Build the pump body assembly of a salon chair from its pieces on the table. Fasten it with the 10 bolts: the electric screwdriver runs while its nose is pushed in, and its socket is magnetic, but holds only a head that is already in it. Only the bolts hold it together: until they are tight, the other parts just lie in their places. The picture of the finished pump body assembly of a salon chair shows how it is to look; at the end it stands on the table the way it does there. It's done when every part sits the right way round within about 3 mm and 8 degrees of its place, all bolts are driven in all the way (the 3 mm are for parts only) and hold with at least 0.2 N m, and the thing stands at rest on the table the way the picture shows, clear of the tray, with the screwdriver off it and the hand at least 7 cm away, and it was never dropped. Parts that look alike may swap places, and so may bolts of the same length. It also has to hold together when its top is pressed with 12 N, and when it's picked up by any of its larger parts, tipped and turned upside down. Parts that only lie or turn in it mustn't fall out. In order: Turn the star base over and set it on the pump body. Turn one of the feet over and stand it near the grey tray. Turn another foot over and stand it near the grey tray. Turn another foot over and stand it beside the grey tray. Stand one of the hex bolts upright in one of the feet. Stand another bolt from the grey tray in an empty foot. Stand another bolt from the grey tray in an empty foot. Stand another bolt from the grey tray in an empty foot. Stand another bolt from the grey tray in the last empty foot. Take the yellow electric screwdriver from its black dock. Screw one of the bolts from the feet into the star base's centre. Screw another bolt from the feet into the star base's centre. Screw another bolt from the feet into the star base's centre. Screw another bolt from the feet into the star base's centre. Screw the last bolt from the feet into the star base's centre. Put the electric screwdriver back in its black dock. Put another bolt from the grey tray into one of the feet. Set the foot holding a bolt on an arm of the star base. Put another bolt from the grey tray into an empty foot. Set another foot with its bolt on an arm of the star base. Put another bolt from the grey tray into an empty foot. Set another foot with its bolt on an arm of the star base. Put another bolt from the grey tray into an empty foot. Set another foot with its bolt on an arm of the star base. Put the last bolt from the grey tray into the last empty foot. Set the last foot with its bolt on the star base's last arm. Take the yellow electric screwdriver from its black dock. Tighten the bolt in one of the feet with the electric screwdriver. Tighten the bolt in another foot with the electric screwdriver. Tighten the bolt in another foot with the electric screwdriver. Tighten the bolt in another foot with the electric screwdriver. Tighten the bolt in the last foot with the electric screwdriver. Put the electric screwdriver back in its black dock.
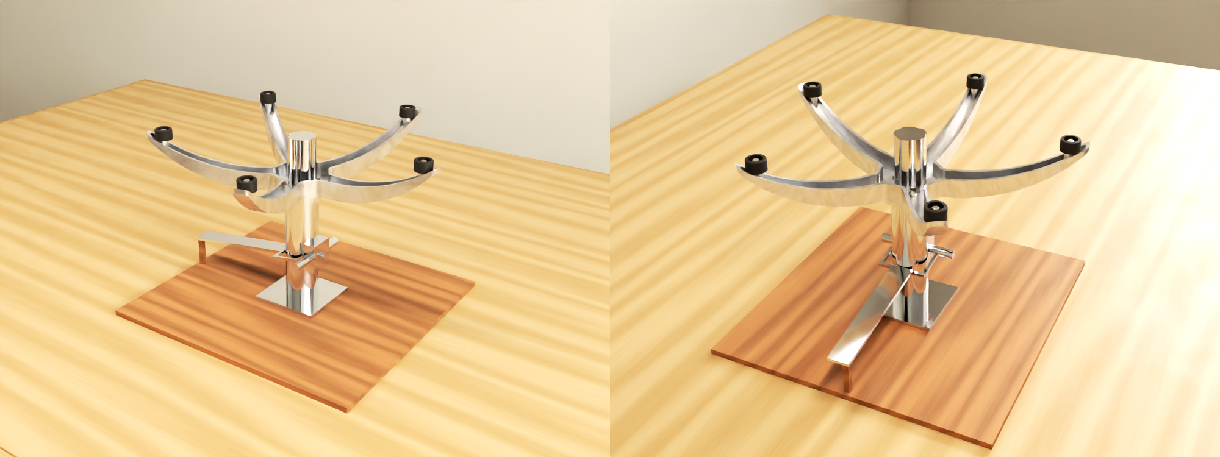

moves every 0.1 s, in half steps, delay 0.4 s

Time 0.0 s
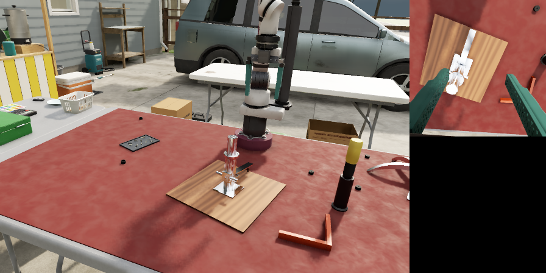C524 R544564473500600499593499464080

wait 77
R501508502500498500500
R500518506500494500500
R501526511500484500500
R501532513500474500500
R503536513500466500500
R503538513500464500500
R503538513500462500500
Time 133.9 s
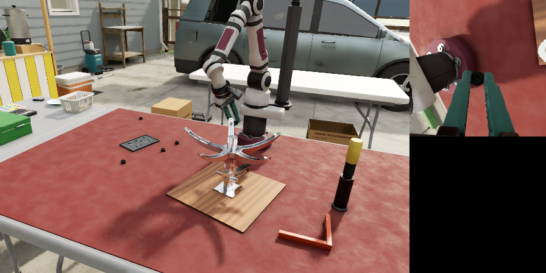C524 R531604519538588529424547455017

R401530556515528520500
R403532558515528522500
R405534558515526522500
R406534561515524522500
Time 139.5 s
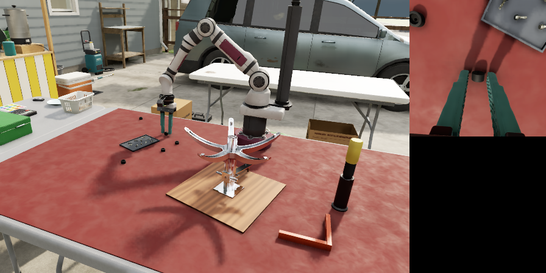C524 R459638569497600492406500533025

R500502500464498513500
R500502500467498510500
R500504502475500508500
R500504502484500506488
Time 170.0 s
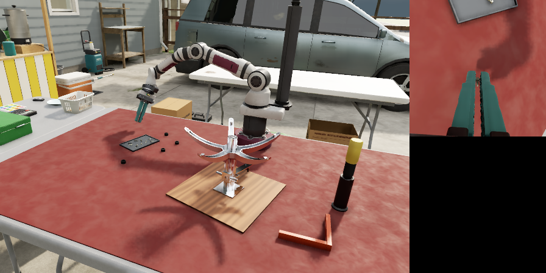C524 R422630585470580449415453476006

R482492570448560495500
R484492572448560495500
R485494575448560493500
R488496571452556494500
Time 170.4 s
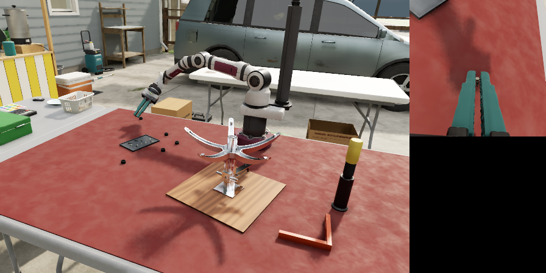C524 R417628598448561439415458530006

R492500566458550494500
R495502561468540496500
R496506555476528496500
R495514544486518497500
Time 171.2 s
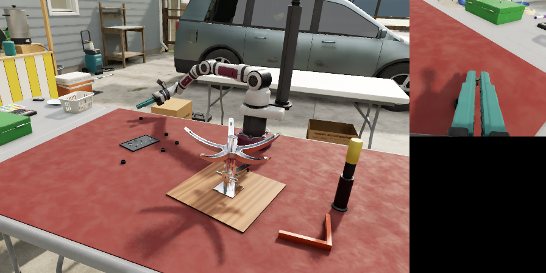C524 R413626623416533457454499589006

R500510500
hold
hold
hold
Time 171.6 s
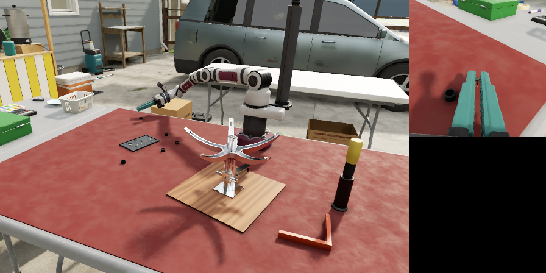C524 R412630627415533459458503591006

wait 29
R502500499
R506500491
R512500485
R519500474500500500500
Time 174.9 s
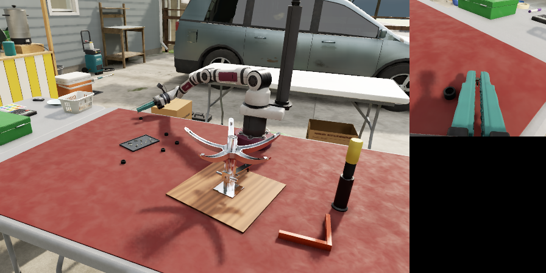C524 R412632627415533460458502591006

R523502465
R523502467
R517504473
R510508484
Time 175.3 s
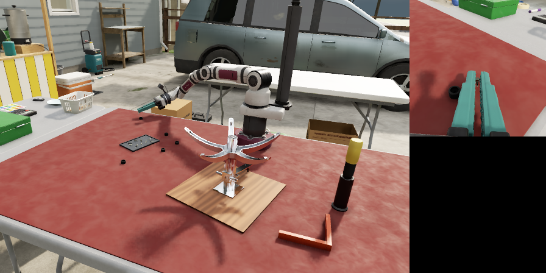C524 R414632625414533460459502591006

R504510493
R500510498
R500508500
hold
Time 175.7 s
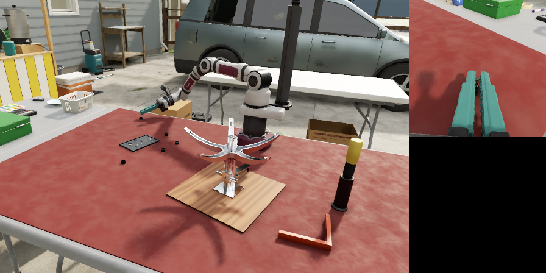C524 R418632620414533461459502591006

R500504498
R499504498
R499504498
R498504500
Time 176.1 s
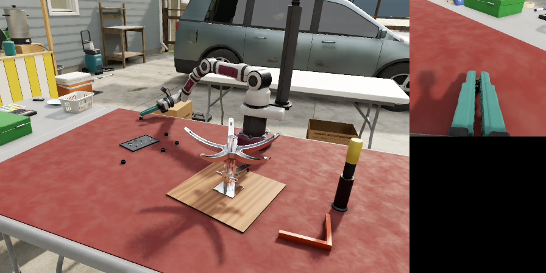C524 R418634619414533460458502591006

R499504498
hold
R499504498
hold
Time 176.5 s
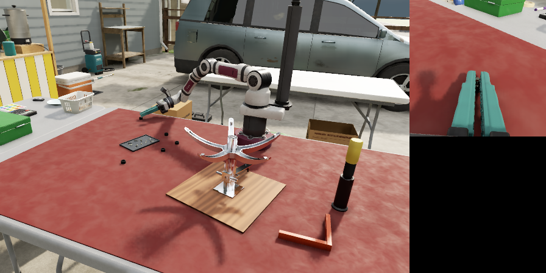C524 R418635618414533460458502591006

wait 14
R500502498
R500498500
hold
R498498500
hold
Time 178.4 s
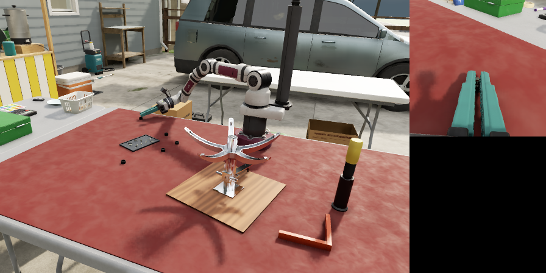C524 R418635618414532460458502591006

hold
R500502500
R500504500
R500504500
R500504500
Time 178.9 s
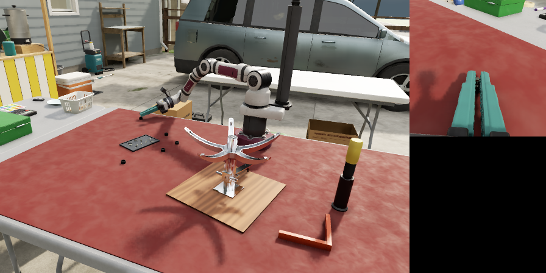C524 R418635618414533460458502591006

hold
hold
hold
hold
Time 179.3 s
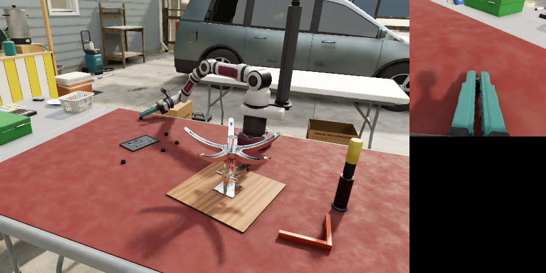C524 R418635618414533460458502591006

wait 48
R500500500500500500515
R500500500500500500507
hold
hold
hold
hold
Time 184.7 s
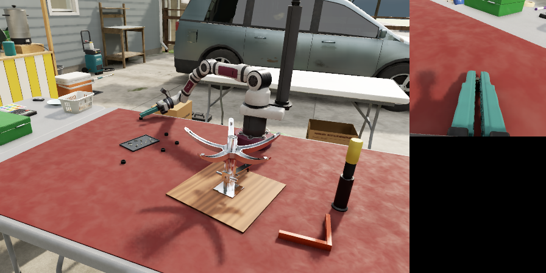C524 R418636618414533460458502591006

hold
R500498502
R500494502
R500488500
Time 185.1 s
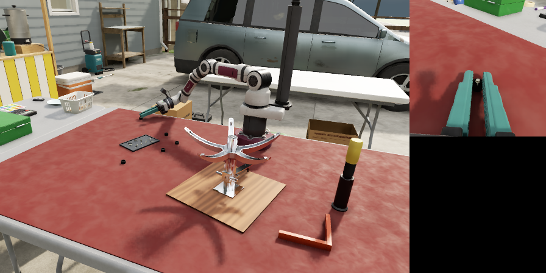C524 R418636618414533460458502591013

R500480498
R500478492504496499500
R498478485510492501500
R499486471516484500500
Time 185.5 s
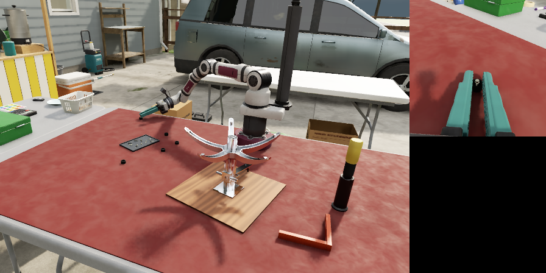C524 R418635618414533460458502591013

R498494458525478500497
R500504442532468502507
R501508430542460504500
R502510420548452506500
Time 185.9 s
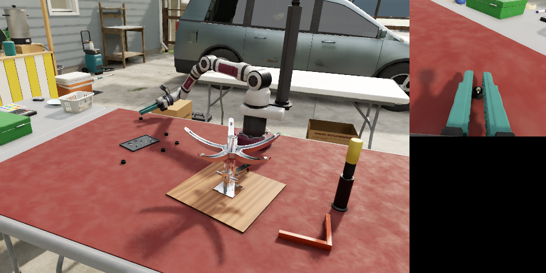C524 R418631617415534459456499590013

R501508416553446509500
R504508420552442513500
R508504426552440515500
R509500430551438517500
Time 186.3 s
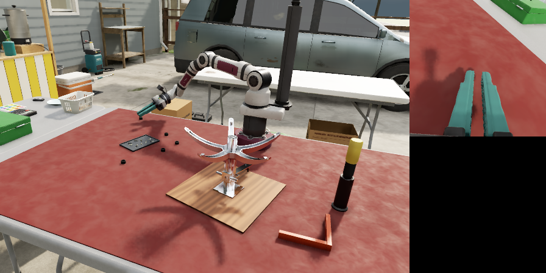C524 R418632606424543451439479577010

R509498432549438519500
R508498436547438518500
R507498438547436520500
R509500440545436520500
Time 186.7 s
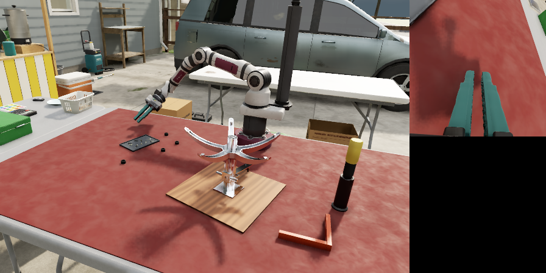C524 R418633592438555444421454541010

R510502445540434520500
R509502447538432520500
R509500447538432520500
R509500447536432519500
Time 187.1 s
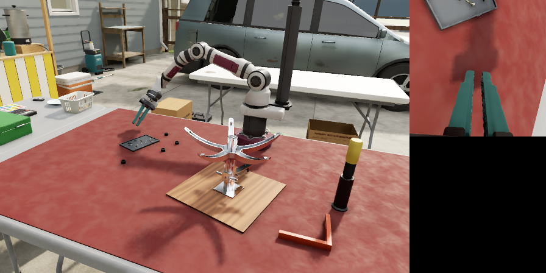C524 R420633579455569443423438486010

R511498447534430519500
R513498448532428519500
R515496448531428518500
R515496448529428518500
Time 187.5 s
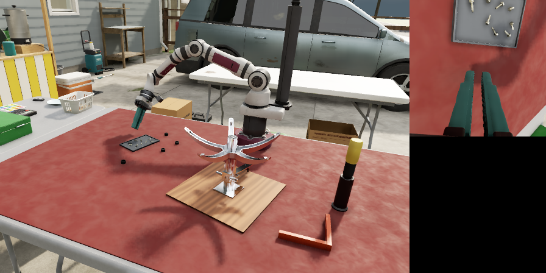C524 R421633567472581448457441432010

R513496448529428518500
R511494447527428517500
R512492445527426515500
R509490447525426515500
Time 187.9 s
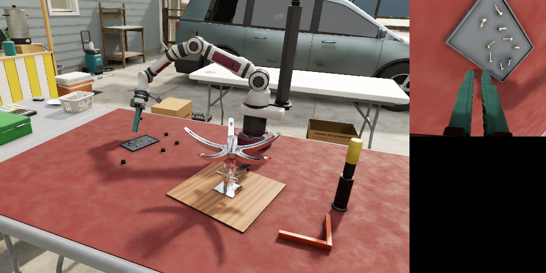C524 R423632556484589457505458410010

R509490449521430514500
R507492454518440511500
R506496460516450508500
R505506470513462507500
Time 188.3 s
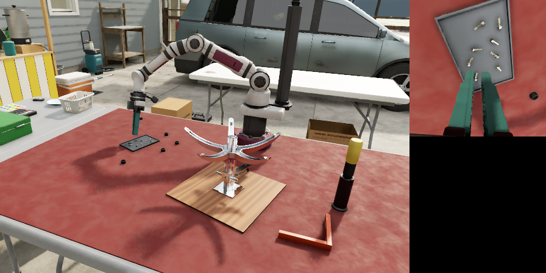C524 R425631546491594468550476417010

R505516479507474506500
R503522486503486503500
R502524492502494500500
R500516498
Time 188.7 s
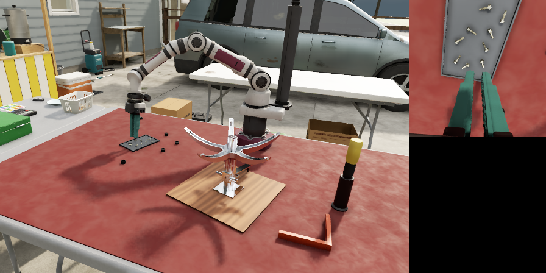C524 R427629534495598481586495450010

R500508500
hold
hold
hold
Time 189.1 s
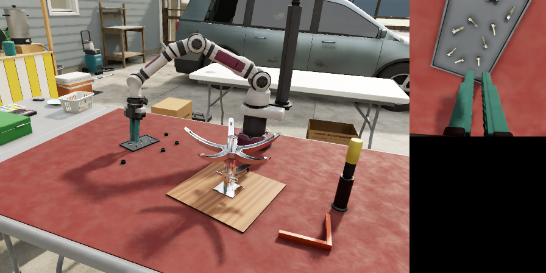C524 R428632531494599484592499461010

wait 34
R500500502
R502502507500498500500
R505504514500494500500
R507508520500492502500
R509512523500494502500
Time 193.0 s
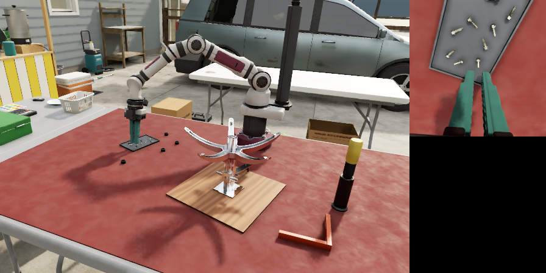C524 R428634531495599484592499461010

R508516518500496500500
R503518511
R501514504
R500510500
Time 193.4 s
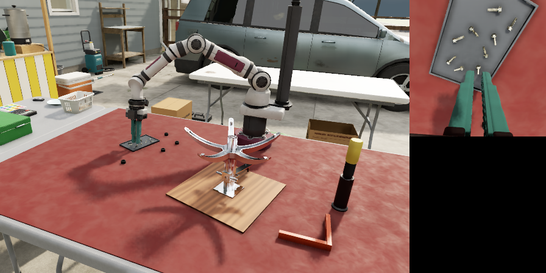C524 R429635534494598483594499465010

R500508500
hold
R500502500
R500502500
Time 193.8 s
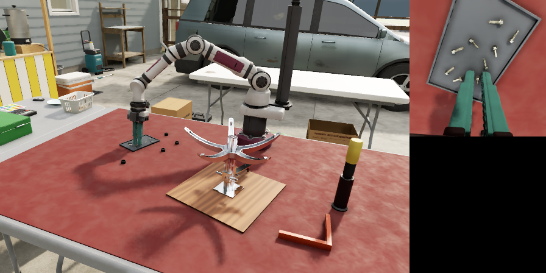C524 R430638536495598483594499466010

hold
R500502500500500500490
hold
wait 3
R502502499
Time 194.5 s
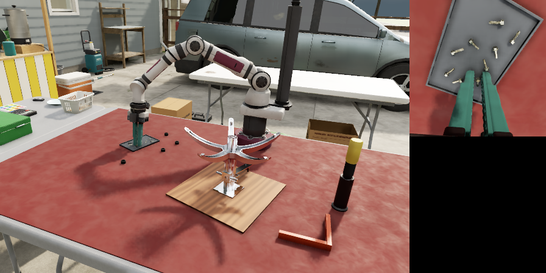C524 R429639536495598483594499466010

hold
hold
hold
R500502500
hold
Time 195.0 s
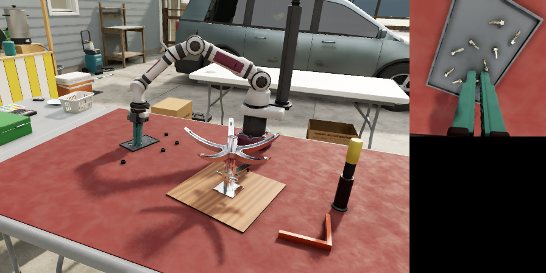C524 R429639536495598483594499466006

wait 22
R500500500
R500490500
R503478503499502498500
R510470509499506496500
R517472515499512489500
R526482519495524480500
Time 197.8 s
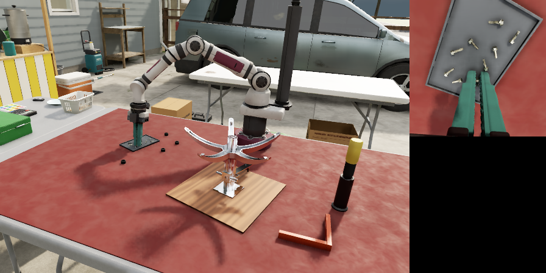C524 R430639536495598483594499466006

R531490522493536469500
R534494521491546461500
R534494519489554452500
R535496517488560450500
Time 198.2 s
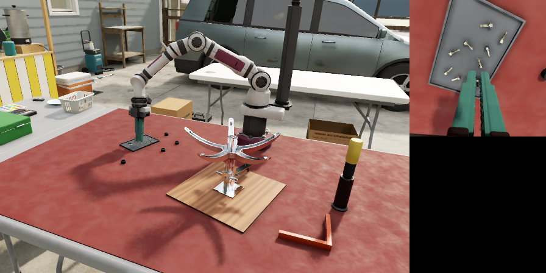C524 R432634538499598482592494460006

R532496519488562448500
R530496520488562448500
R528494521487562447500
R528494521487562447500
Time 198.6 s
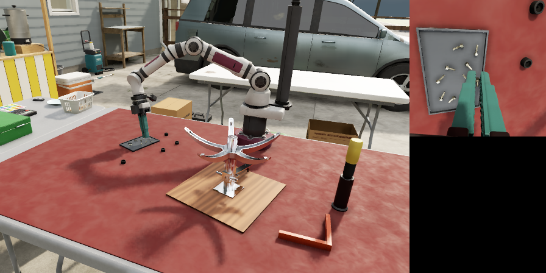C524 R439632543519594473567467434006

R525494523487564447500
R521494524488564448500
R519492523488562448500
R514490524486560449500
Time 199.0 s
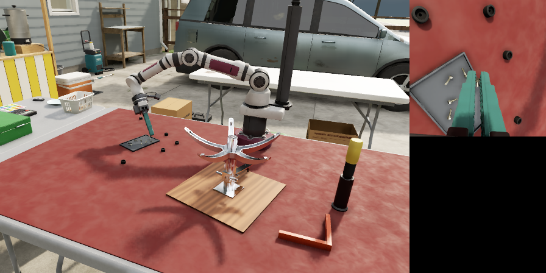C524 R445631547535581453516445418006

R512490526486562449500
R507490529488562448500
R502490532488562448500
R496488532488562450500
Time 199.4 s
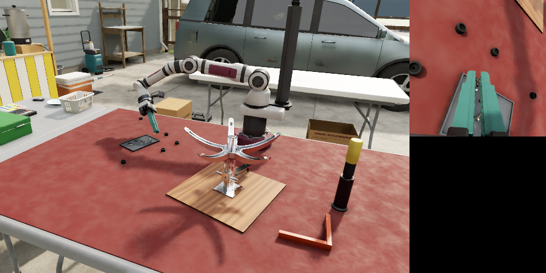C524 R450630552536562430459443428006

R492490533488560450500
R488492532489558452500
R488494532490554456500
R488496532493544463500
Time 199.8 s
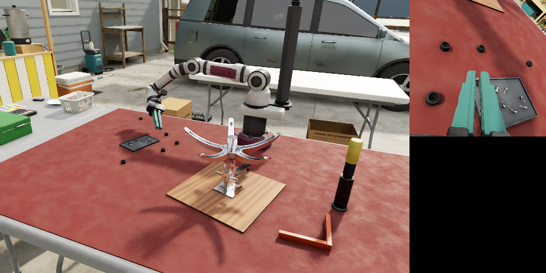C524 R452628558520545413416462462006

R488502532493534471500
R491512527496522483500
R493522521498514491500
R497526512
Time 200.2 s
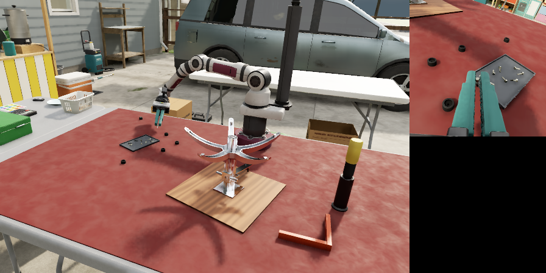C524 R450626564499535406401488497006

R499526504500502498500
hold
hold
R500500500
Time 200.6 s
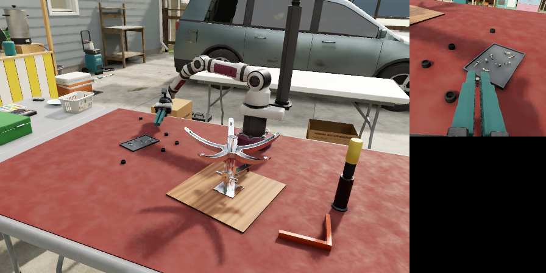C524 R448628569487533407401504515006

hold
hold
hold
hold
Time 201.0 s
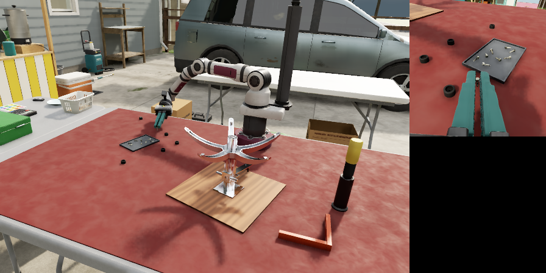C524 R448631569486533407401504516006

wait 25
R502500500
R511500499
R521500497
R536502497
R542502496
R540502496
R532504496
R517508496
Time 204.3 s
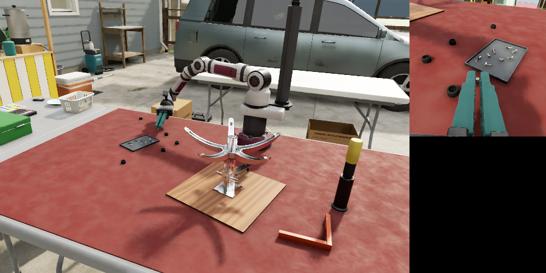C524 R450631569486533407401504516006

R506510500
R502510500
R500508500
R500506498
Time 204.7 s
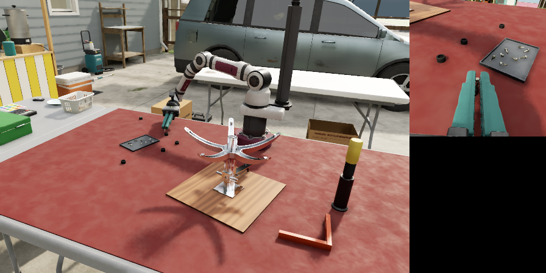C524 R458632568486533407401504516006

R500504498
R500504498
R500504498
R500504498
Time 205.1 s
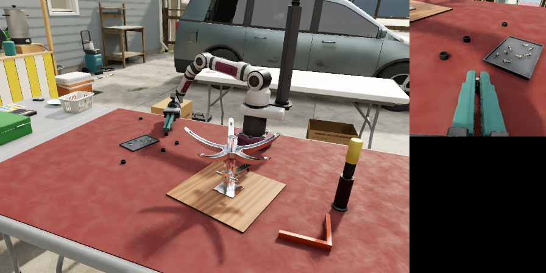C524 R459634568487533407401504516006

R500504498
hold
R500502498
hold
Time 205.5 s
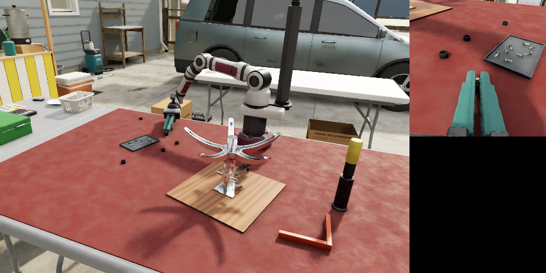C524 R459635568487533407401504516006

hold
hold
hold
hold
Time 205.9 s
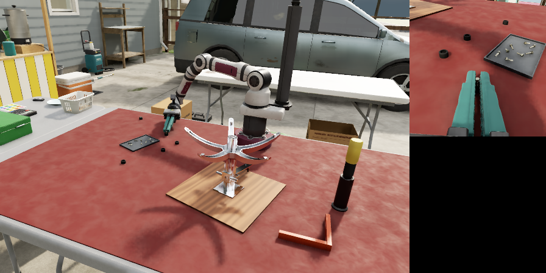C524 R459635567487533407401504516006

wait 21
R500502500
R500504500
R500504500500500500514
R500502500500500500508
hold
hold
hold
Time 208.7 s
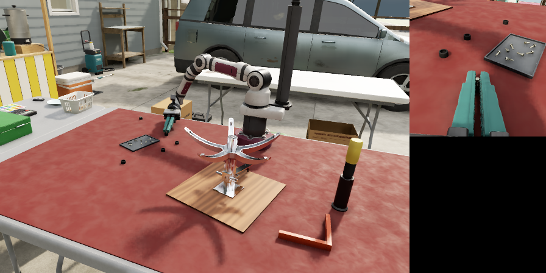C524 R459636567487533407401504516006

hold
R500498500
R500494500
R500488500
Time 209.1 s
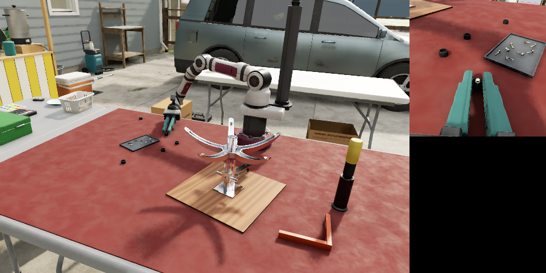C524 R459636567487533407401504516014

R498480500
R495474497500498502500
R490472491501496502500
R483478485507490506497
